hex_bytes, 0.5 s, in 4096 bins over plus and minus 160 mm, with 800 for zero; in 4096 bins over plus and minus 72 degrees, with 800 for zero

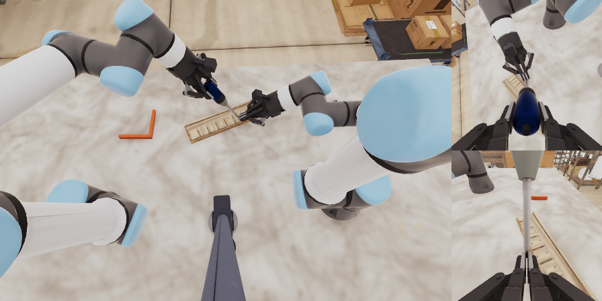R 71 729 466, -80 60 -4, -5 0 100, 2. L -51 563 462, 52 85 2, -29 19 -94, 36. Camera 841, 0 91 41, 100 0 0

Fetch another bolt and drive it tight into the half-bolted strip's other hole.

800800800800800800FFF8007F97E6800800800B0A
